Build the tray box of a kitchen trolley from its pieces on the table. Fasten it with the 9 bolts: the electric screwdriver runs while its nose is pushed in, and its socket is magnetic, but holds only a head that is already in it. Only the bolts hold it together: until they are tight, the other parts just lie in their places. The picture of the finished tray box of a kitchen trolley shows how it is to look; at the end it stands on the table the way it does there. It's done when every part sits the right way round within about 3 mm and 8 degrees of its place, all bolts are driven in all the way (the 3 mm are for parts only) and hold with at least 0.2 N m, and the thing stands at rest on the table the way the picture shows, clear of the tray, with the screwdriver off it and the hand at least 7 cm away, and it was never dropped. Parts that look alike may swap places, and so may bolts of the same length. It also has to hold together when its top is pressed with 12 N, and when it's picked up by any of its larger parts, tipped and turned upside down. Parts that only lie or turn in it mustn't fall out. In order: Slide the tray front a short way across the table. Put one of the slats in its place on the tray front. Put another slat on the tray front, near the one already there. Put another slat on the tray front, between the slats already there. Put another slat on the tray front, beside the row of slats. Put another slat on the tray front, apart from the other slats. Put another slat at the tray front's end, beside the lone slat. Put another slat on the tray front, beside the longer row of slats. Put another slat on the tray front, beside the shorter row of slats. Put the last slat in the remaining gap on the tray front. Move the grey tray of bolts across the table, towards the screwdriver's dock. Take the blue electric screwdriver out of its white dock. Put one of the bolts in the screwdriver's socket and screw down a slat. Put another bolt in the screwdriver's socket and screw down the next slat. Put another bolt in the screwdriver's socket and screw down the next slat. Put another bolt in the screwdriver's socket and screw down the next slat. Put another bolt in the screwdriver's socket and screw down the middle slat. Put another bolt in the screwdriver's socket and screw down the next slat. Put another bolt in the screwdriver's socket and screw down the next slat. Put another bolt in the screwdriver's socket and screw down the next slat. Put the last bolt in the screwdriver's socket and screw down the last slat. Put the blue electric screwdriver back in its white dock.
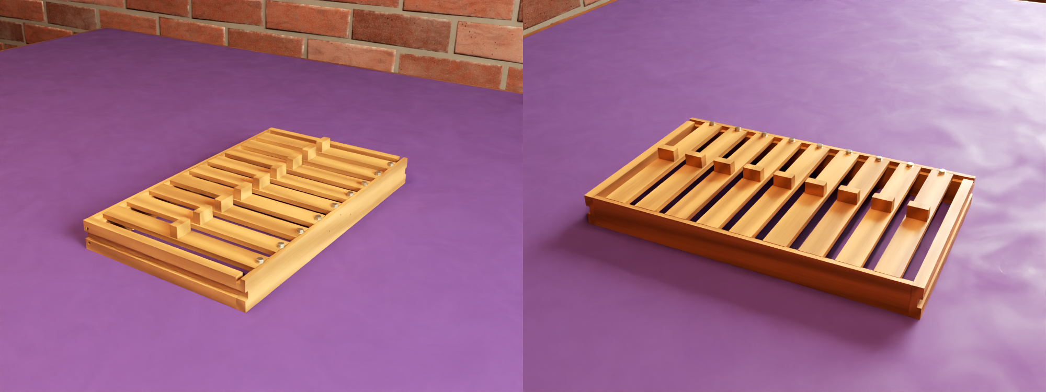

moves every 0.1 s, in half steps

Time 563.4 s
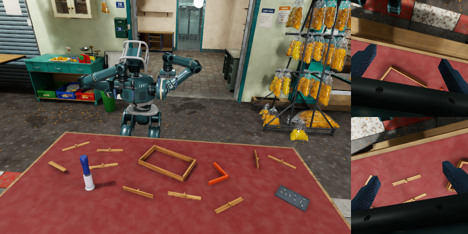C528 R413640578499600498600501494110e347621589 L486633605499600497600501491110e539604655

hold
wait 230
R500496500 L500496500
R500486500e500486500 L500486500e500486500
R500470500e500470500 L500470500e500468500
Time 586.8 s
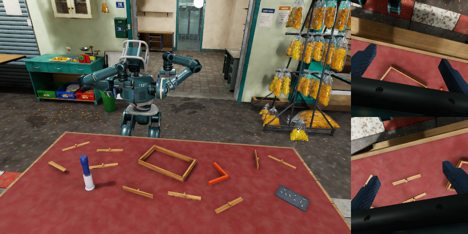C528 R413638578499600498600501494110e347620589 L486631605499600497600501491110e539603655

R500456500e498454499 L500456500e500454500
R500448500e500446500 L500448500e501446498
R500442500e498440499 L500442500e503440499
R500440500e499440497 L500442500e503436499
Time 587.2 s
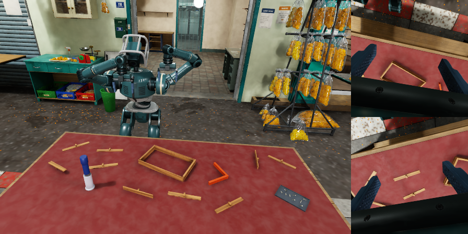C528 R413626578499600498600501494110e347609590 L486619605499600497600500491110e539592655

R500446500e499444494 L500448500e506440499
R500458500e497454493 L500456500e508448498
R500472500e496468492 L500472500e508460498
L500488500
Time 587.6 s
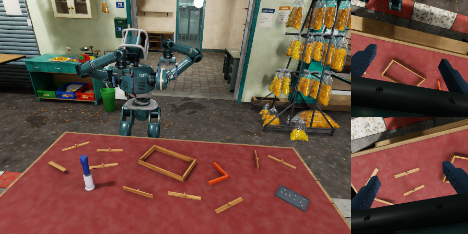C528 R413618578499600497600501494110e347600589 L486611605499600497600500491110e539583655

hold
hold
L500498500
hold
hold
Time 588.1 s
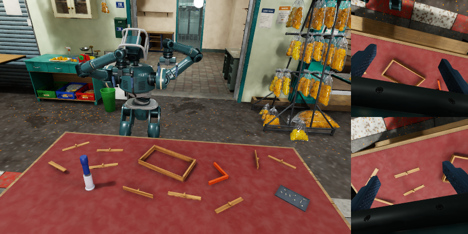C528 R413618578499600498600501494110e347599589 L486611605499600497600501491110e539582655

hold
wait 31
L504500498501498503500
L506498495498496506500
L511498491499492509500e511510505
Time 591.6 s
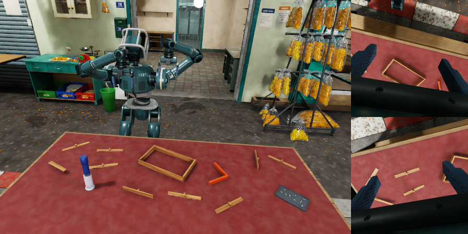C528 R413618578499600498600501494110e347599589 L487610604496600497600503493110e540583655

L513498487499488512500
L518498484499486516500e515520506
L523498480499484519500
L529498476500482522500e520534506
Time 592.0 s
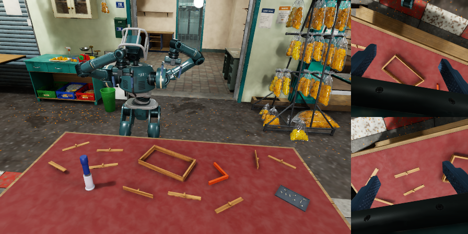C528 R413618578499600497600501494110e347599589 L492610600484599495599516504110e543587656

L532502474500480524500e523538506
L536504469501478527500e524542504
L540510467501478530500e526548501
L543516462505476532500e526554498
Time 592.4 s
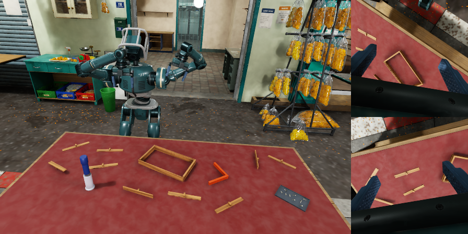C528 R413618578499600498600501494110e347599589 L500611593464593492591537519110e548597657

L544522457506476533500e523556491
L542528453507476532500
L541536450509476533500e520560482
L539544447514476533500
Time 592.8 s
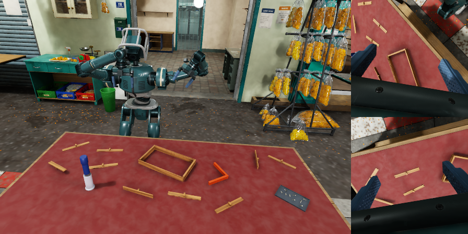C528 R413618578499600498600501494110e347599589 L510618583443582490574556538110e553610654

L532554442515478532500e514562469
L523562438517482528500e511564459
L514570437521484526500e505560453
L505576436523484523500
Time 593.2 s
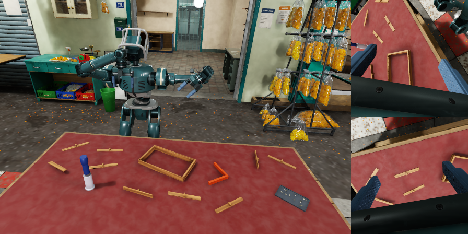C528 R413618578499600498600501494110e347599589 L515633570428569492554563555110e556623646

L495580433525486520500e497554444
L485582434525490517500e492544441
Re500502500 L473582436525492512500e487534438
L465584438525492505500
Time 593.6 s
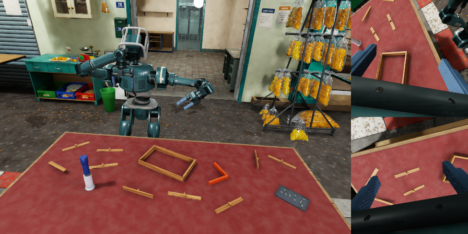C528 R413619578499600498600501494110e346598589 L511651557421561498543557570110e554633633

L457582435528494502500e477524427
L454578440527496496500e474508429
L456576451523496491500e472506435
L457572456521498487500e470502438
